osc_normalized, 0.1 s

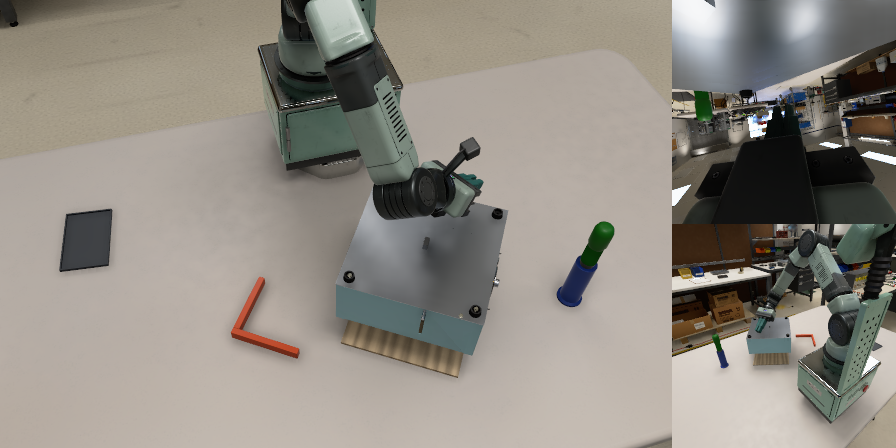R 389 149 246, -39 74 -55, -89 -46 1, 5. Camera 1046 -285 1085, -60 17 -78, 27 96 0

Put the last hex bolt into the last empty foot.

[0.014, 0.042, -0.002, 0.004, 0.001, 0.002, 1.00]
